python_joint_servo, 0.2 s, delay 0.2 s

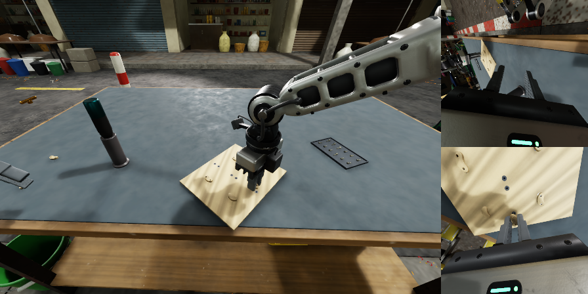R joints 124 17 -129 103 -60 59 19, 413 -69 35, 0 0 -100, 75 -66 0, 13. L joints 89 93 -87 83 -41 97 -20, 340 427 105, 1 -76 -65, 27 63 -73, 42. Torso joints 238. Base. Camera 127 4 365, 79 4 -61, 5 -100 0
right.servo_j([2.161, 0.290, -2.252, 1.802, -1.053, 1.034, 0.324])
right.gripper.move(0.013)
left.servo_j([1.551, 1.615, -1.524, 1.456, -0.709, 1.700, -0.354])
left.gripper.move(0.042)
torso.move(0.238)
base.move(0.000, 0.000, 0.000)

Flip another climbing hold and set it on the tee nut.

right.servo_j([2.149, 0.286, -2.260, 1.803, -1.063, 1.020, 0.328])
right.gripper.move(0.000)
left.servo_j([1.586, 1.463, -1.435, 1.319, -1.294, 1.758, -0.589])
torso.move(0.245)
